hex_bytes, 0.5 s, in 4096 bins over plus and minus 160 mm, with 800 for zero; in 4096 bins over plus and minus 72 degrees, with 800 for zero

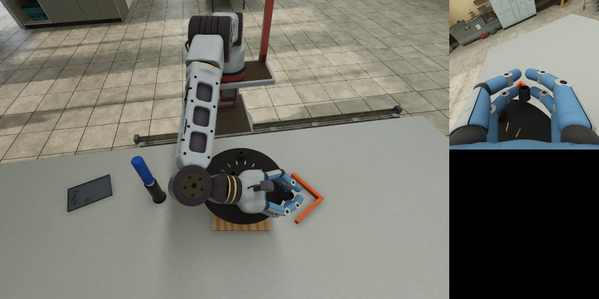R 150 457 218, 91 39 10, -2 30 -95, 5, tips 18 -11 144, 18 10 144, -18 16 146, -18 -16 146. Base. Camera 672, -2 78 62, 100 3 0

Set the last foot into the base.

67F8E33B274190C667F68800800800800800800800800800800800800800800800
